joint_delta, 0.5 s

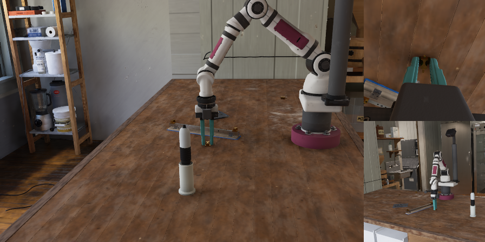R joints -13 44 105 -10 36 -96, 390 86 17, -1 0 -100, 99 16 -1, 19. Camera 206 1356 516, 20 -93 -31, -98 -20 -4

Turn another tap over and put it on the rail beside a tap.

R503499504509494493490
